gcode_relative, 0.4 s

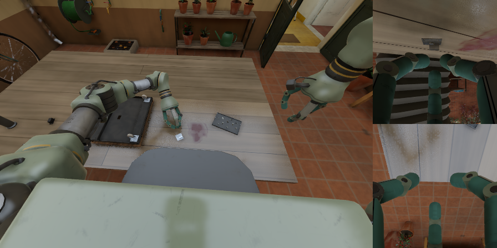R 382 -346 1020, 0 0 -100, 88 -48 0, 46, tips 0 -31 147, 26 16 147, -27 16 147. L 429 78 810, -69 -37 -63, 69 -60 -40, 16, tips 0 16 147, 14 -8 146, -14 -8 147. Base. Camera 95 3 1362, 53 4 -85, 7 -100 0

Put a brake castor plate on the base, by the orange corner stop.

T2 G91 G1 X-19.4 Y-10.1 Z5.6 A8.7 B-16.0 C-1.5 S21.3
T2 M100 (thumb) 0.0 2.8 0.0
T2 M100 (index) 3.3 -1.3 0.0
T2 M100 (middle) -2.9 -1.9 -0.1
